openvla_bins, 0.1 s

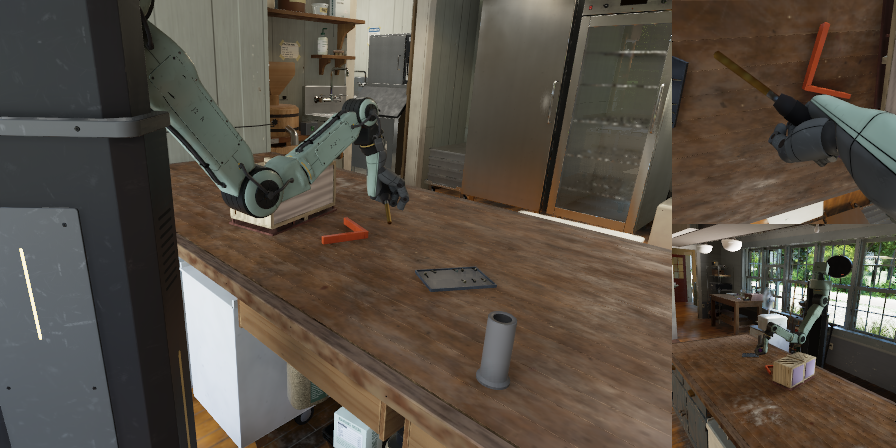R 193 -66 1166, 86 43 26, -50 72 49, 0, tips 44 76 123, 27 49 78, 7 48 78, -13 45 71. Base. Camera 425, 2 -95 -32

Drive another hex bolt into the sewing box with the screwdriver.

135 141 122 132 116 128 0 128 128 128 128 129 128 128 128 128 128 128 128 128 128 128
